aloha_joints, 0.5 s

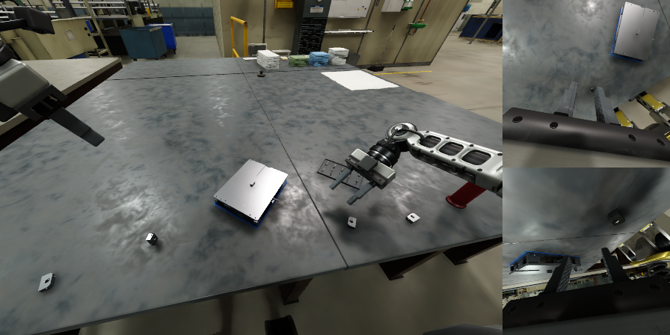R joints 50 68 -60 78 -55 91 76, 390 -328 68, -23 71 -67, -95 -31 0, 51. L joints 132 59 -111 110 -67 78 6, 435 219 294, 25 -23 -94, -68 -74 0, 30. Torso joints 339. Base. Head -10 42. Camera 122 -15 458, 73 -13 -67, -18 -98 0
[2.305, 1.030, -1.935, 1.915, -1.173, 1.363, 0.106, 0.27, 0.880, 1.191, -1.043, 1.368, -0.960, 1.590, 1.321, 0.47, 0.339, 0.000, 0.000, 0.000, -0.180, 0.740]

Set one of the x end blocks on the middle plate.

[2.313, 1.025, -1.930, 1.904, -1.163, 1.375, 0.102, 0.27, 1.143, 1.021, -1.207, 1.261, -1.090, 1.988, 1.037, 0.49, 0.333, 0.000, 0.000, 0.000, -0.180, 0.740]
